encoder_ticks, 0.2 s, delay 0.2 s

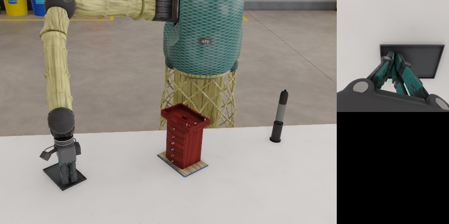R joints 106 45 37 77 -66 -53 80, 834 -477 21, 0 0 -100, -87 -48 0, 8. Torso joints 663. Base. Camera 1823 -93 854, -87 -4 -49, -6 100 3
3250,2556,2468,2925,1300,1441,2958,8,663,0,0,2048

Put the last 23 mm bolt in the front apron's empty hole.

3246,2554,2469,2920,1303,1442,2955,3,663,0,0,2048
